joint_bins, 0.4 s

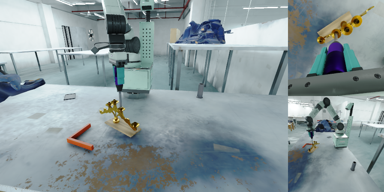R joints 18 33 33 109 -25 45 -100, 452 28 242, 0 0 -100, -78 -63 0, 36. Camera 1032 231 401, -92 -14 -36, -15 99 0

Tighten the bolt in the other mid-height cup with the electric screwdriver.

127 129 127 128 127 127 129 70
